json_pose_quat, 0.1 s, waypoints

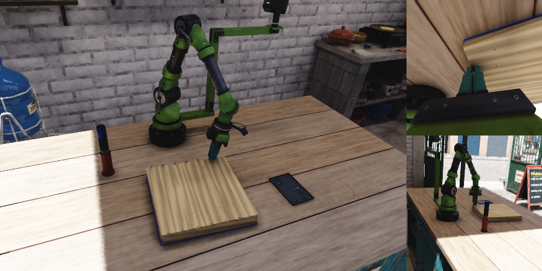R 269 100 63, -4 -20 -98, 98 -20 0, 6. Camera 1088 -319 751, -76 35 -55, 39 92 5
{"arm": {"position": [0.269, 0.100, 0.063], "rotation": [0.065, 0.771, 0.628, -0.081], "gripper": 0.006}}

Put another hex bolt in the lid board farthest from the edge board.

{"arm": {"position": [0.269, 0.098, 0.061], "rotation": [0.065, 0.771, 0.629, -0.081], "gripper": 0.000}}
